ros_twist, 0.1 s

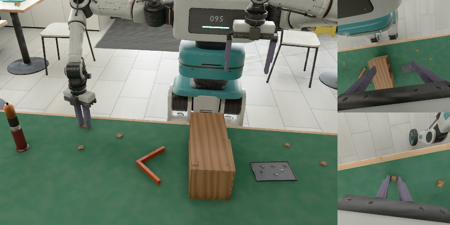R 263 -528 15, 0 0 -100, 33 94 0, 27. L 283 114 332, 0 0 -100, 0 100 0, 128. Base. Camera 1275 -68 813, -82 -8 -57, -10 99 1

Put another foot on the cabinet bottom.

right_twist: {linear: {x: 0.000, y: 0.000, z: -0.014}, angular: {x: 0.00, y: 0.00, z: 0.00}}
right_gripper: {position: 0.027}
left_twist: {linear: {x: 0.000, y: 0.000, z: 0.000}, angular: {x: 0.00, y: 0.00, z: 0.00}}
left_gripper: {position: 0.128}
cmd_vel: {linear: {x: 0.000, y: 0.000}, angular: {z: 0.00}}
